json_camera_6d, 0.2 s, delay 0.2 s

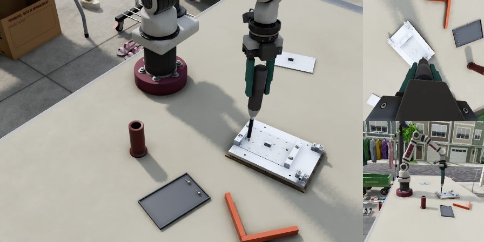R 183 -75 985, 2 81 58, -98 12 -14, 33. Camera 821, 1 -72 -69
{"arm": {"position": [0.183, -0.075, 0.985], "rotation": [0.187, 0.571, -0.800, -0.982, 0.121, -0.142], "gripper": 0.033}}

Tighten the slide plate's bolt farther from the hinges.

{"arm": {"position": [0.184, -0.072, 0.987], "rotation": [0.188, 0.571, -0.799, -0.982, 0.123, -0.143], "gripper": 0.001}}
